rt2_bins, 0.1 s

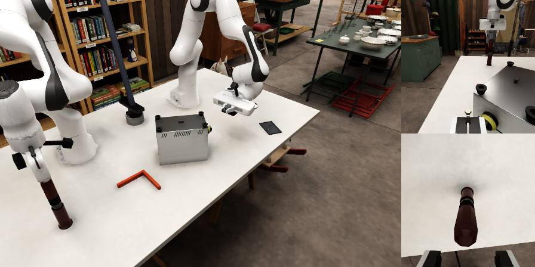R 403 -578 267, 0 0 -100, 99 -16 0, 56. L 530 149 230, 9 -99 -6, -100 -9 0, 2. Camera 1175 -676 847, -57 58 -58, 72 70 0

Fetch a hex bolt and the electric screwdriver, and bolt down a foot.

0 127 128 125 128 128 126 77 128 128 128 128 128 128 239
